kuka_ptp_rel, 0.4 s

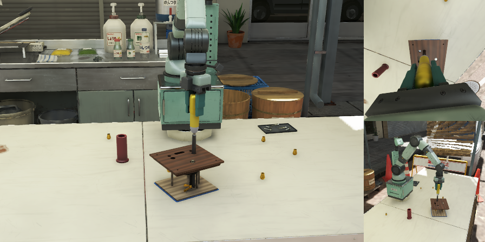R joints -4 28 -6 108 4 44 51, 458 -35 254, 0 -1 -100, 82 58 0, 35. Camera 1838 -210 707, -94 9 -33, 9 100 1

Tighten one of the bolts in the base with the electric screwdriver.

PTP_REL {A1 0.02, A2 0.18, A3 0.02, A4 0.07, A5 0.03, A6 -0.25, A7 -0.04}
GRIP(24.8)
